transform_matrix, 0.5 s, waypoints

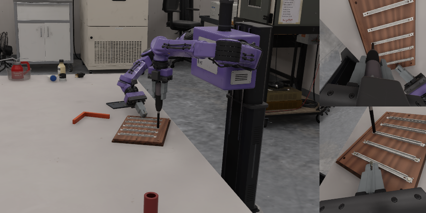R 426 -39 33, -14 84 -53, 99 17 0, 3. L 418 119 164, 0 0 -100, 58 -82 0, 31. Base. Camera 1130 1771 667, -38 -88 -29, -92 39 4
right matrix: -0.089 0.986 -0.142 0.426 0.519 0.168 0.838 -0.039 0.850 0.001 -0.527 0.033; gripper: 0.003
left matrix: 0.815 0.579 0.003 0.418 0.579 -0.815 0.002 0.119 0.004 0.000 -1.000 0.164; gripper: 0.031
base: 0.000 0.000 0.000

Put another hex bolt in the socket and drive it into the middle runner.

right matrix: -0.091 0.985 -0.145 0.426 0.523 0.171 0.835 -0.039 0.848 0.000 -0.531 0.031; gripper: 0.005
left matrix: 0.799 0.602 0.002 0.420 0.602 -0.799 0.001 0.115 0.002 0.001 -1.000 0.185; gripper: 0.022
